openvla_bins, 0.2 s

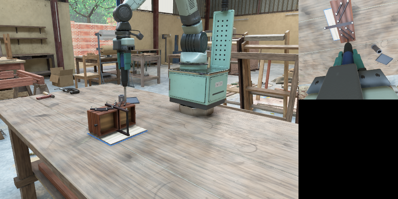R -112 -147 981, 1 97 25, -72 -17 68, 31. Camera 389, -1 -97 -26

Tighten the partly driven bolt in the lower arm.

128 128 128 128 128 128 1
